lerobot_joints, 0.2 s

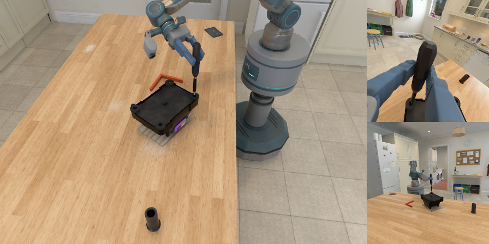R joints -4 47 66 67 92 64, 658 271 319, -24 91 -35, 97 26 0, 28. Torso joints 106. Base. Camera 992 988 858, -25 -62 -74, -93 38 0
{"j1.pos": -3.8, "j2.pos": 47.3, "j3.pos": 65.8, "j4.pos": 67.0, "j5.pos": 91.7, "j6.pos": 64.3, "grip.pos": 31, "t1.pos": 105.8, "forward.pos": 0.0, "left.pos": 0.0, "turn_left.pos": 0.0}

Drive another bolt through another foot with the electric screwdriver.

{"j1.pos": -3.7, "j2.pos": 47.2, "j3.pos": 65.9, "j4.pos": 67.0, "j5.pos": 91.8, "j6.pos": 64.2, "grip.pos": 16, "t1.pos": 105.9, "forward.pos": -0.1, "left.pos": -0.2, "turn_left.pos": 0.0}
